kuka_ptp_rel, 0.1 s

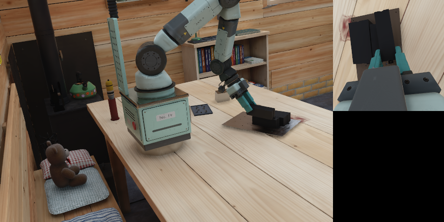R joints 19 50 30 134 64 -53 -6, 401 -82 103, 35 -43 -83, -86 -50 -10, 33. Camera -417 -1296 622, 32 89 -33, 92 -37 -11

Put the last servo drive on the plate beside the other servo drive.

PTP_REL {A1 -1.49, A2 1.22, A3 -0.55, A4 -1.17, A5 2.00, A6 -1.48, A7 -0.65}
GRIP(0.1)
